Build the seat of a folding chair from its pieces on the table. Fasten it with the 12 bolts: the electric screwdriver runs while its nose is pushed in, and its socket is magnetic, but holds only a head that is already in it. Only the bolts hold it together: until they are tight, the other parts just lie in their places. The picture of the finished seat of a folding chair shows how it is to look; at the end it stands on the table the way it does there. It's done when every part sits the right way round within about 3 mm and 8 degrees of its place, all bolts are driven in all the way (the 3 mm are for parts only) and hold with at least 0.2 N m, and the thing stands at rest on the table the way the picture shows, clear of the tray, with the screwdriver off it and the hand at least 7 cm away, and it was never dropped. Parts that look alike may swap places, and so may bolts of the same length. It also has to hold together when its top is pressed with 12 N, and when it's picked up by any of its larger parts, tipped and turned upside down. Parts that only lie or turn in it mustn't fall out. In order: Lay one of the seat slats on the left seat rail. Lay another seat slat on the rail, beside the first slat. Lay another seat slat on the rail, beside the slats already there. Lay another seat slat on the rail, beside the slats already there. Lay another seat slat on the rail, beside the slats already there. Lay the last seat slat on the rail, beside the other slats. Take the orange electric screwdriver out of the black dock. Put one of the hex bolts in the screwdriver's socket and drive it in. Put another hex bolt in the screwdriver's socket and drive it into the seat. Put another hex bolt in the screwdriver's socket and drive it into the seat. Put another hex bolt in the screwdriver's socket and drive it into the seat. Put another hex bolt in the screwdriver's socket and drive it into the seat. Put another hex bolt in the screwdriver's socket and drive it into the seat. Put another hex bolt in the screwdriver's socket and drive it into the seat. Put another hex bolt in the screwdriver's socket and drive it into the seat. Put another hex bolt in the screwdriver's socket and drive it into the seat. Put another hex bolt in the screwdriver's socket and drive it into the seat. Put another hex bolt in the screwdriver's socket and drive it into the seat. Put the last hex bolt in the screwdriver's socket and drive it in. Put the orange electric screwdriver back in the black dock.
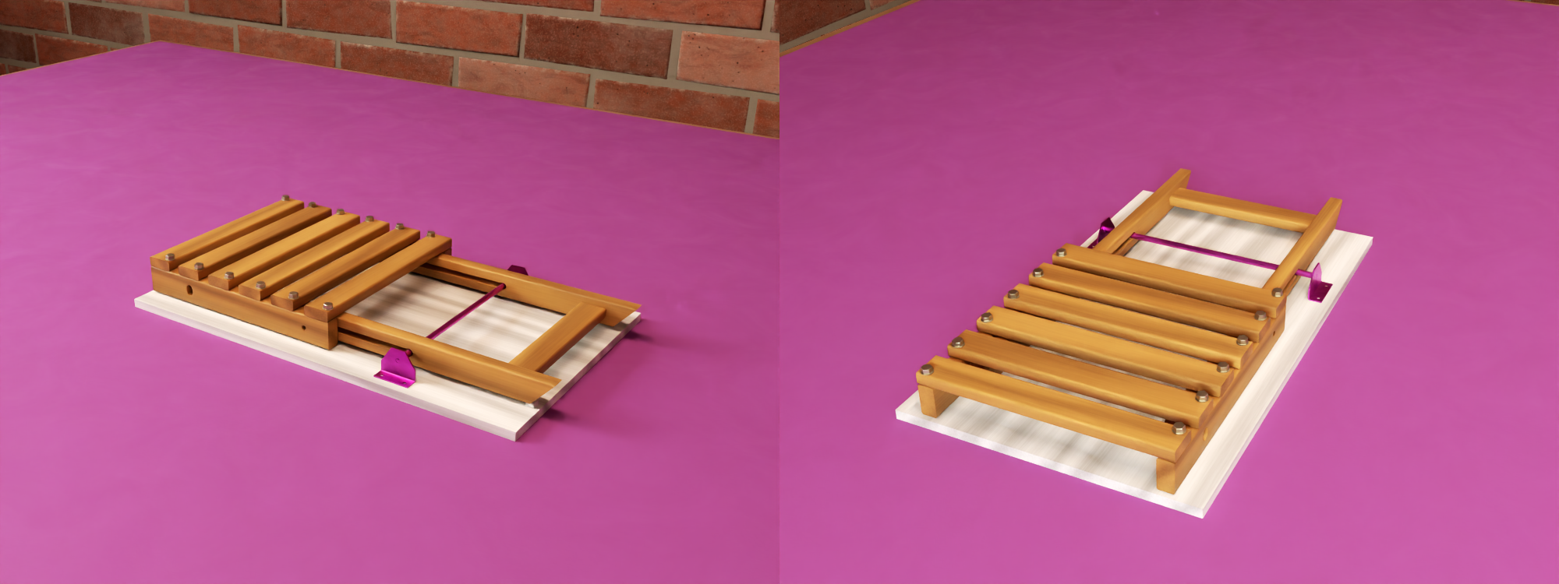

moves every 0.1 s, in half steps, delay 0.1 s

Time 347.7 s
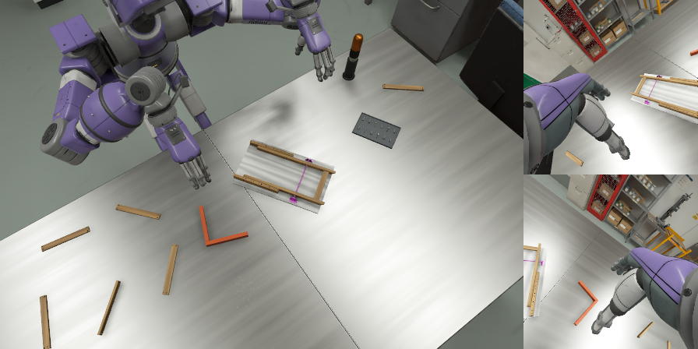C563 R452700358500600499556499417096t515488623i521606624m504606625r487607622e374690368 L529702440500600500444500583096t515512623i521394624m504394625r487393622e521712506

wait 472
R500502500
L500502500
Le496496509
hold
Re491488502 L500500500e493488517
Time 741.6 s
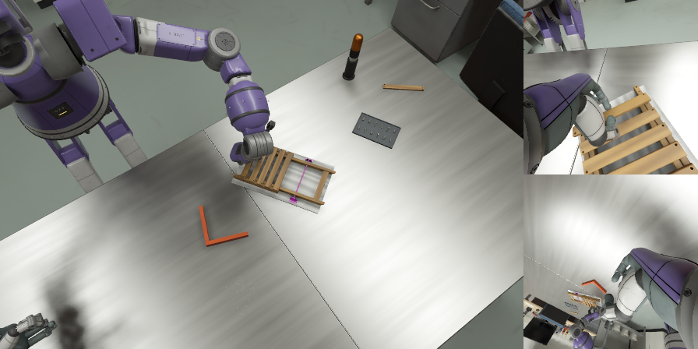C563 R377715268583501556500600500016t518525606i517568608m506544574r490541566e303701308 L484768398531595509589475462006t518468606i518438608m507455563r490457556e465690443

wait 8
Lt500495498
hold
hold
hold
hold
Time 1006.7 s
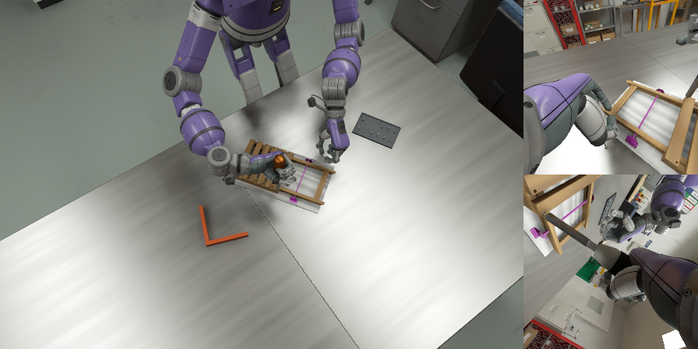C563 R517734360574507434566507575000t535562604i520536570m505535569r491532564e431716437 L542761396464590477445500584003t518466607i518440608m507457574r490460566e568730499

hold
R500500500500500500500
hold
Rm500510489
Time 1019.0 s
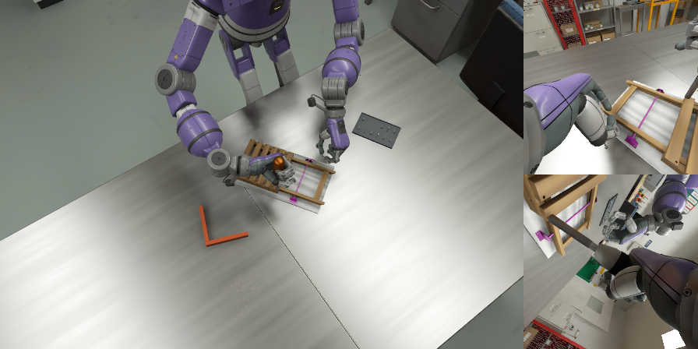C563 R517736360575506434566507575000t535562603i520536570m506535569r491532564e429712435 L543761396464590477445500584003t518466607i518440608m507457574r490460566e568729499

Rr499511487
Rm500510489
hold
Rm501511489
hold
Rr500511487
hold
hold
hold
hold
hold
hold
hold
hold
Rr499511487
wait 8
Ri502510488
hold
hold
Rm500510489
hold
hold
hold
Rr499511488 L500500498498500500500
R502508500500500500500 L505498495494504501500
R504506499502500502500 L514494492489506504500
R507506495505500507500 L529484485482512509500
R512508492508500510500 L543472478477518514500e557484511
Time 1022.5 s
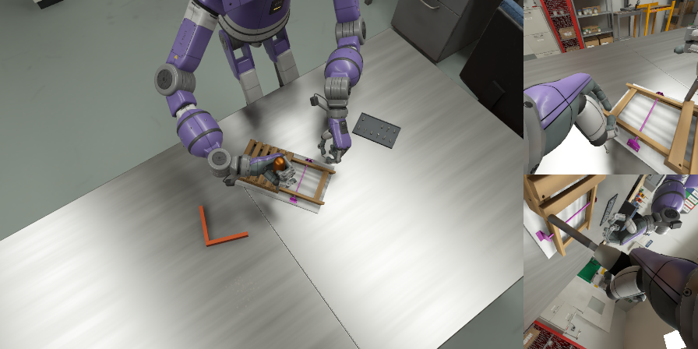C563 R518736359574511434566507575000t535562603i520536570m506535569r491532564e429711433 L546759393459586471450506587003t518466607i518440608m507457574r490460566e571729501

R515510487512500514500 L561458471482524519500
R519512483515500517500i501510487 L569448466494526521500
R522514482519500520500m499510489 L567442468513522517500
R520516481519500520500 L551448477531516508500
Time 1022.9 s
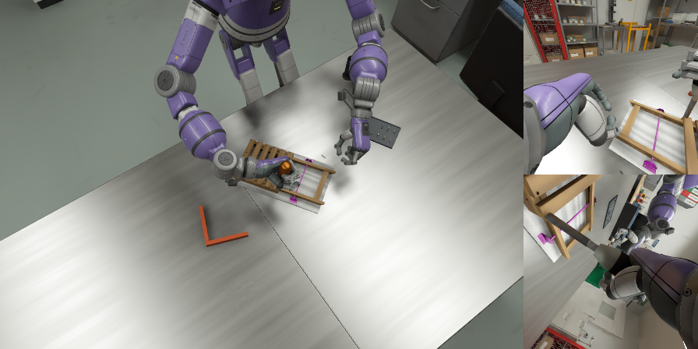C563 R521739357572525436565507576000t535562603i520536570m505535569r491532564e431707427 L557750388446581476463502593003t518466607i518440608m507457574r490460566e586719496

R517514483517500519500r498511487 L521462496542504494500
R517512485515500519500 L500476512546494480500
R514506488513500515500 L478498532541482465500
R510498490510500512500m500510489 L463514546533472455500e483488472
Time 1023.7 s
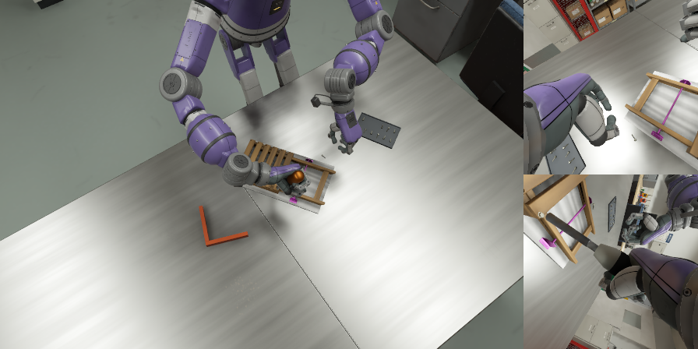C563 R525740353566545440565507576000t535562603i520536570m505535569r491532564e437701420 L548752403491600501432493573003t518466607i518440608m507457574r490460566e580713483

L470518527498484477500
R502494500r499511487 L483508515498492487500
L493504507499496494500
hold
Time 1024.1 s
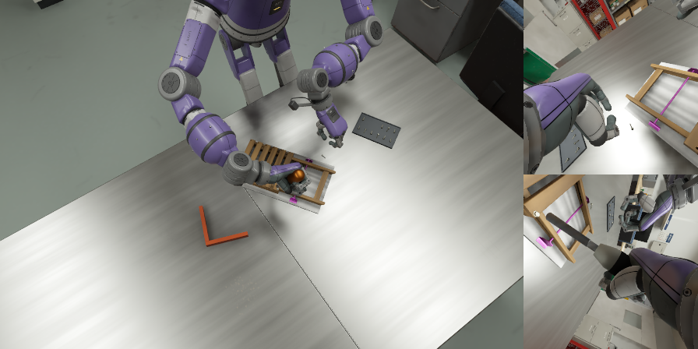C563 R526739353566545440564507576000t535562603i520536570m506535569r491532564e436700419 L546753406500600500428500569003t518466607i518440608m507457574r490460566e575715482

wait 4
Rm500510489
hold
hold
hold
Lt500499498i500502501
Rr500511487 Lt500494492i499504510
Rm499510489 Lt501492487i498506516
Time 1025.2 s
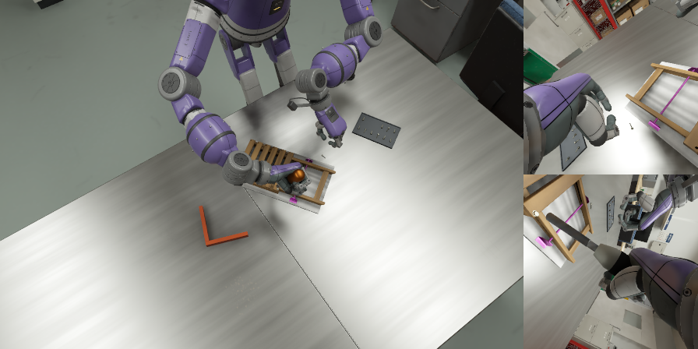C563 R526739353566545440564507576000t535562603i520536570m506535569r491532564e436700419 L546754406500600500428500569000t518463602i517442616m507457574r490460566e575715482

Lt502492480i499510513
Rr499511487 Lt503495483i500510505
Lt502498488
Lt501499495
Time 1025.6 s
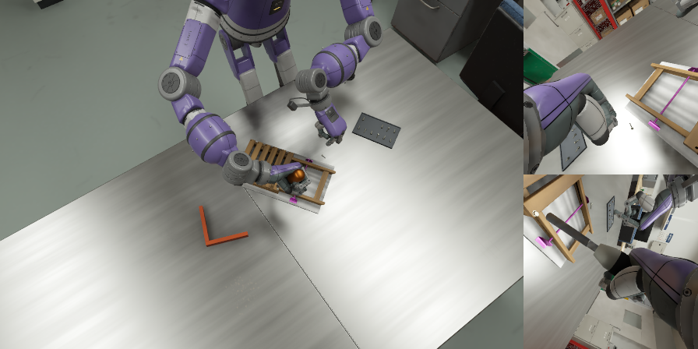C563 R526739353566545440564507576000t535562603i520536570m505535569r491532564e436700419 L546754406500600500428500569000t521456583i517451625m507457574r490460566e575715482

Lt500500497
Rm500510489
hold
L500510500
L502522500
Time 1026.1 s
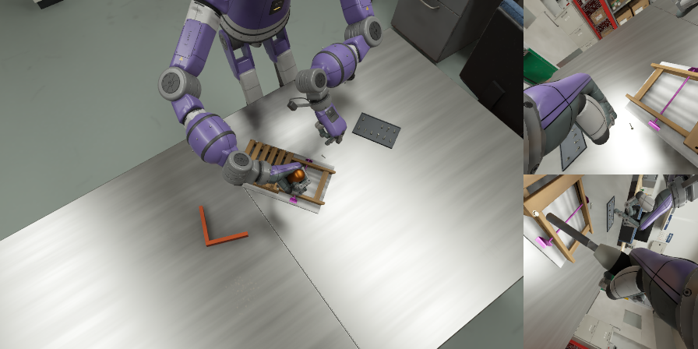C563 R526739353566545440564507576000t535562603i520536570m505535569r491532564e436700419 L546754406500600500428500569000t521456580i517452625m507457574r490460566e575715482

L502538498
L502550498e497508507
L500554498
Rm501510489 L500552500
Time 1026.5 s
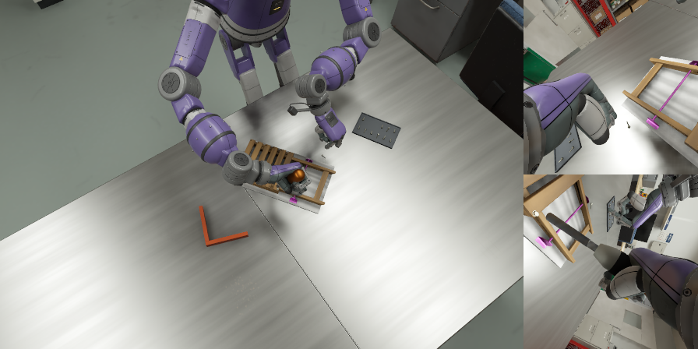C563 R526739353566545440564507576000t535562603i520536570m505535569r491532564e436700419 L546763406500600500428500569000t521456580i517452625m507457574r490460566e574717483

L500534500
Rr498511487 L500516502
hold
hold
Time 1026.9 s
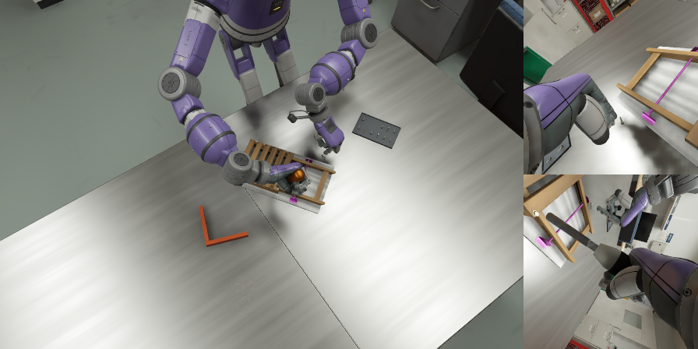C563 R526739353566545440564507576000t535562603i520536570m506535569r491532564e436700419 L546768406500600500428500569000t521456580i517452625m507457574r490460566e573718484

L500500500
Rm500510489r499511487
hold
hold
hold
hold
hold
Rm499510489
hold
hold
hold
hold
hold
Rm500510489
hold
hold
hold
hold
Rm501510489
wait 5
Rr500511487
hold
Rm500510489
hold
hold
Rr499511487
Rm499510489
hold
hold
hold
hold
Rr498511486
hold
hold
Rr499511487
Rm500510489
hold
hold
Rm501510489 L500502500
L498506500
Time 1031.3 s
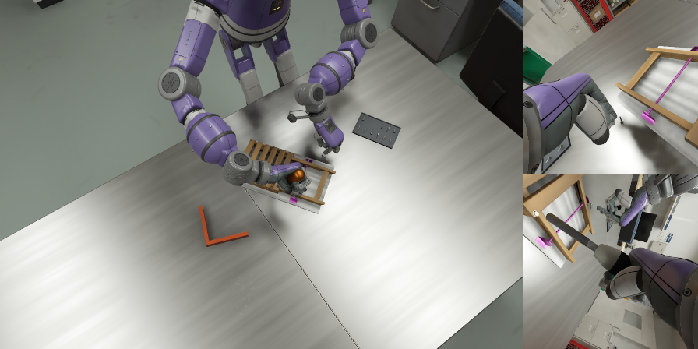C563 R526739353566545440564507576000t535562603i520536570m506535569r491532564e436700419 L546768406500600500428500569000t521456580i517452625m507457574r490460566e573718484

L498510498
L498514498
L498514498
L498512500
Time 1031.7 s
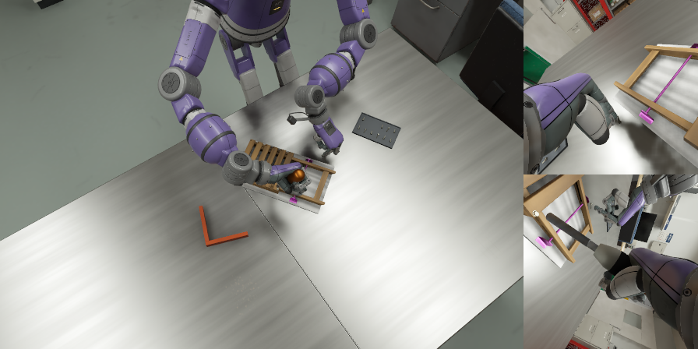C563 R526739353566545440564507576000t535562603i520536570m506535569r491532564e436700419 L546771405500600500428500569000t521456580i517452625m507457574r490460566e572718484

L498510500
L498510500
L500512500
Rm500510489 L502510500
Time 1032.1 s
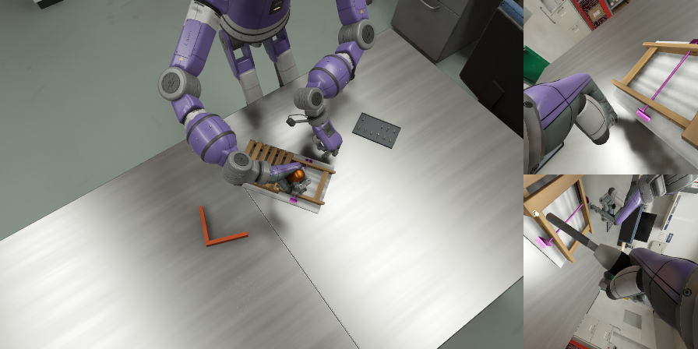C563 R526739353566545440564507576000t535562603i520536570m506535569r491532564e436700419 L545773405500600500428500569000t521456580i517453624m507457574r490460566e571719485

L500500502
hold
hold
L502500500
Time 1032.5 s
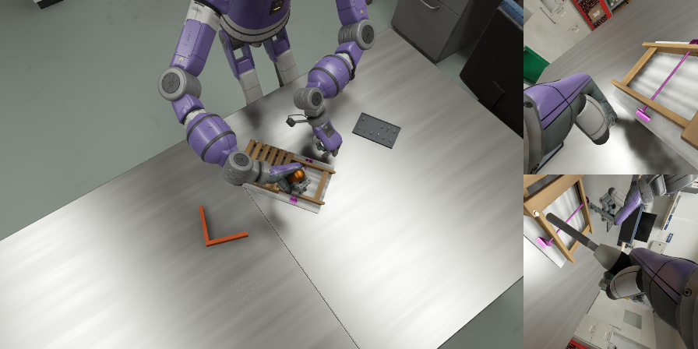C563 R526739353566545440564506576000t535562603i520536570m506535569r491532564e437700419 L545772405500600500428500569000t521456580i517452624m507457574r490460566e571719485

hold
Rm499511489
hold
hold
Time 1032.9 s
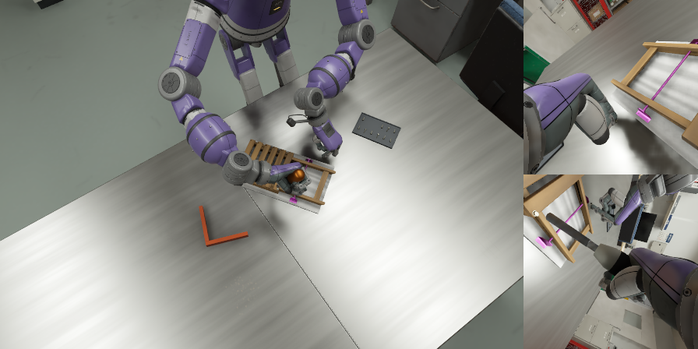C563 R526739353566545440564507576000t535562603i520536570m505535569r491532564e436700419 L545772405500600500428500569000t521456580i517452624m507457574r490460566e571719485

hold
L498500502
Rr500512488 L495502503
L493502507
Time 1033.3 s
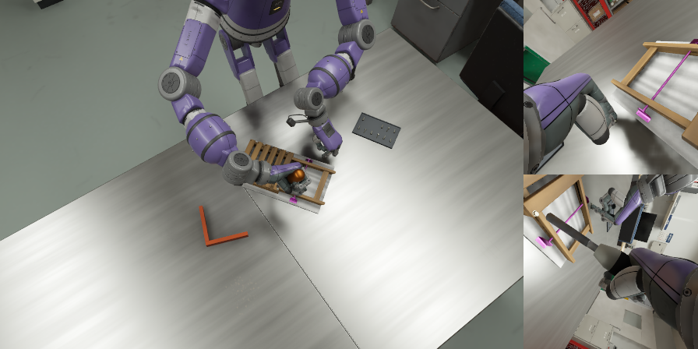C563 R526739353566545440564507576000t535562603i520536570m505535569r491532564e436700419 L545772405500600500428500569000t521456580i517452624m507457574r490460566e571719485

Rm500510489 L492502509
L492504509
Rr499511487 L490504510
L488504512
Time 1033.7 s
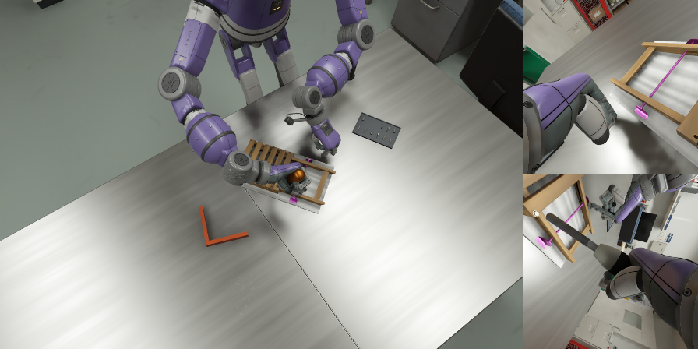C563 R526739353566545440564507576000t535562603i520536570m505535569r491532564e437700419 L543772407500600499428501569000t521456580i517452624m507457574r490460566e570720485

L489504514i500501500
L489504514
Rm501510489 L487502514
L486500512
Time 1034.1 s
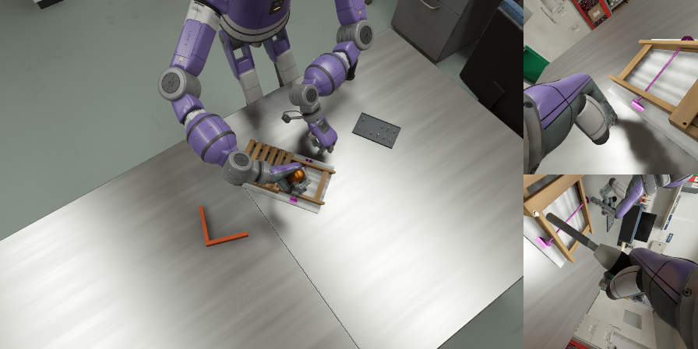C563 R526739353566545440564506576000t535562603i520536570m505535569r491532564e437700419 L541773409500600500428500569000t521456580i517454624m507457574r490460566e570721486

L485500513
Rr498511487 L487502514i500498501
Rm500510489 L487502514
L488502512
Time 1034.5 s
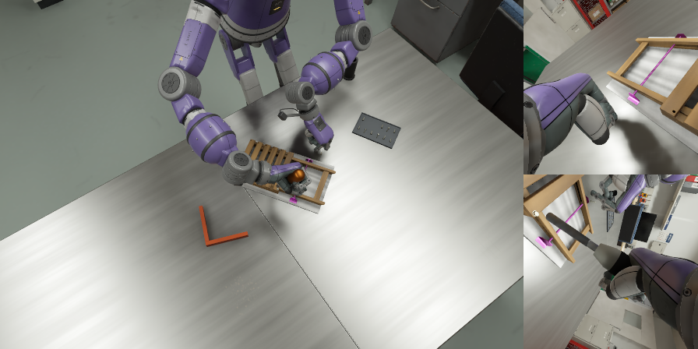C563 R526739353566545440564507576000t535562603i520536570m506535569r491532564e436700419 L538773412500600500428500569000t521456580i517452625m507457574r490460566e569722488

L488502510
L488502510
Rr499511487 L490502510
L490502510
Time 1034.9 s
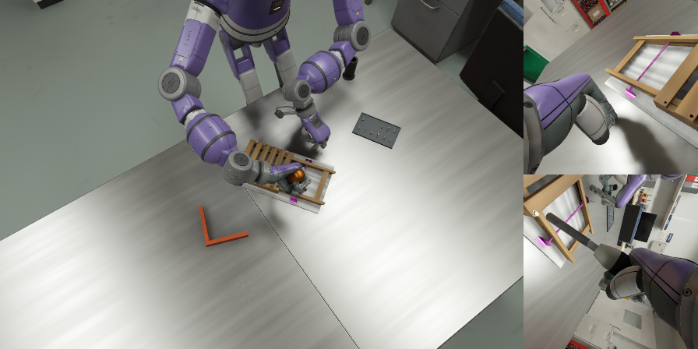C563 R526739353566545440564507576000t535562603i520536570m506535569r491532564e436700419 L536773414500600500428500569000t521456580i517452625m507457574r490460566e568723489

L492502509
L493502507i500501500
Rm499510489 L495502505
L495502505
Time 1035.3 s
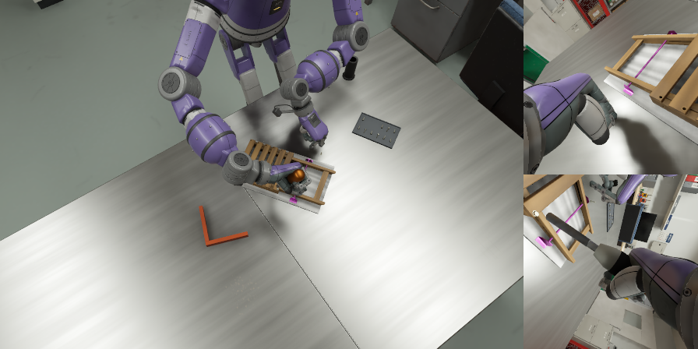C563 R526739353566545440564507576000t535562603i520536570m506535569r491532564e436700419 L535773415500600500428500569000t521456580i517452625m507457574r490460566e567724489

L497502504
hold
Li499499500
hold
hold
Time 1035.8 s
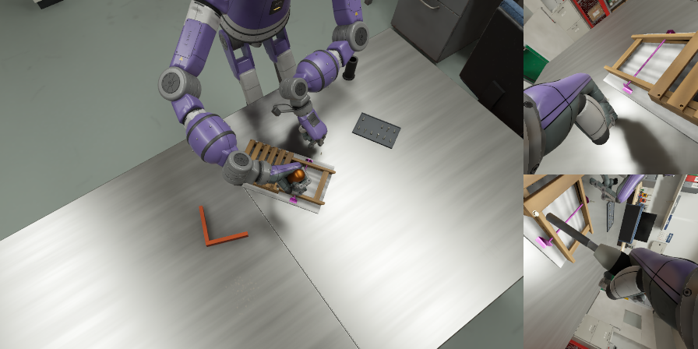C563 R526739353566545440564507576000t535562603i520536570m505535569r491532564e436700419 L534773416500600500428500569000t521456580i517454624m507457574r490460566e567724489

Rm500510488
hold
L500494500i499497501
L500484500
Rm501510489 L502470498
L502456498
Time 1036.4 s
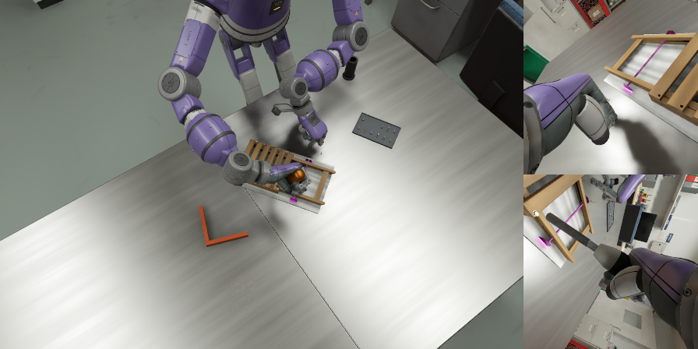C563 R526739353566545440564507576000t535562603i520536570m505535569r491532564e436700419 L534771416500600500428500569000t521456580i517453624m507457574r490460566e567723489

L502446500i500499500
L498440500
L496450499
L498460500i500498501e507486485
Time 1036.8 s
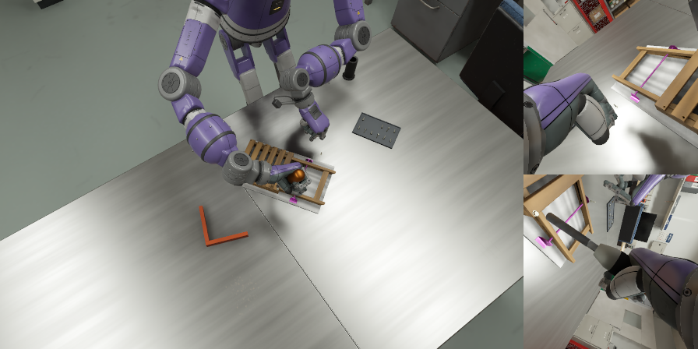C563 R526739353567545440564507576000t535562603i520536570m506535569r491532564e436700419 L534760415500600500428500569000t521456580i518454624m507457574r490460566e568721487

Rm500510489 L500478502i500498501
L500490500
L500496500
hold
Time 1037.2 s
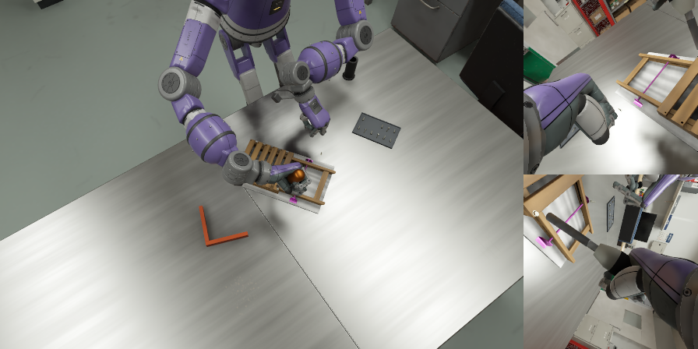C563 R526739353566545440564507576000t535562603i520536570m506535569r491532564e436700419 L534756415500600500428500569000t521456580i518453624m507457574r490460566e569720485

hold
Rr500511486
hold
hold
Rm499510489
Rr499511487
hold
hold
hold
hold
hold
Rm500510489
hold
Rr498511487
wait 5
Rm501510489
hold
Rr499512488
hold
hold
